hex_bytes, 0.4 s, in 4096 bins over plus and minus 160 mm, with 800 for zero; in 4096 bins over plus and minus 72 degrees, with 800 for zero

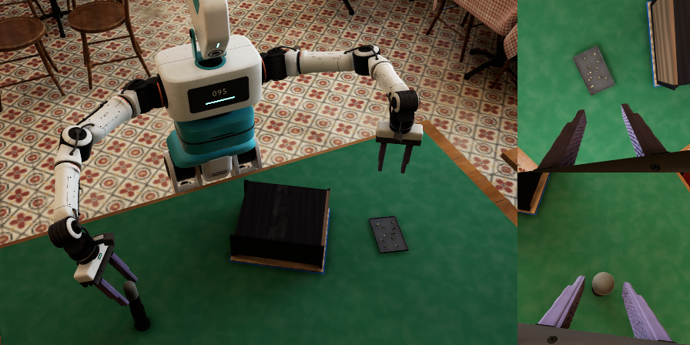R -378 1209 753, 42 91 -6, -15 0 -99, 62. L 400 1142 1147, 2 100 0, -98 2 17, 59. Base. Camera 2160, -1 71 70, 100 2 0

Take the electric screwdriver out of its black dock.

8157EC95580080080083C8008008008008008008A6800800800
